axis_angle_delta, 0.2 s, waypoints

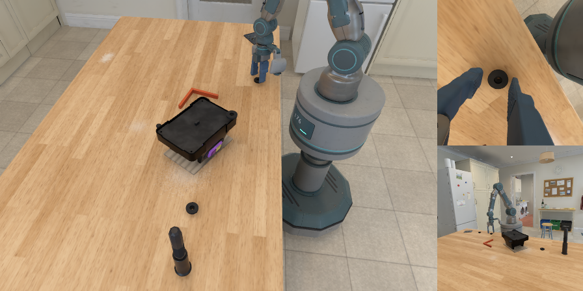R 222 -266 31, -1 9 -100, -11 99 9, 52. Base. Camera 847 727 858, -26 -62 -74, -92 38 0

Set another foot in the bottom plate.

position: 0.0 0.1 -0.4
